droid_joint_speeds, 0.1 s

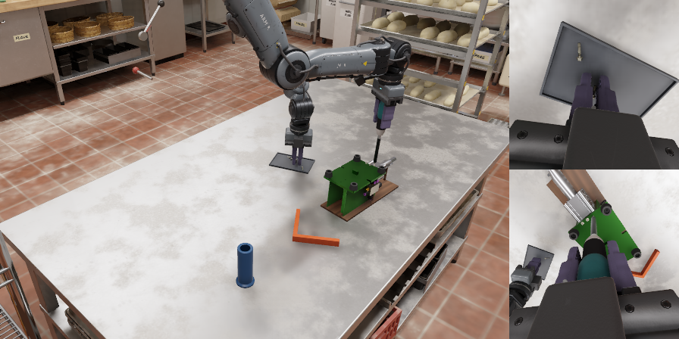R joints 23 -11 -23 66 -6 -91 20, 519 -11 1034, 0 0 -100, 19 -98 0, 34. L joints 12 22 -54 56 -31 -42 -25, 312 203 775, 0 0 -100, -98 18 0, 10. Torso joints 716. Base. Camera 51 -1183 1616, 6 84 -53, 100 -7 1

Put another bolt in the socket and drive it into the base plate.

[-0.03, 0.01, -0.02, 0.03, 0.00, 0.01, 0.01, 0.74, 0.00, 0.00, 0.00, 0.00, 0.00, 0.00, 0.00, 0.90, 0.000, 0.000, 0.000, 0.00]
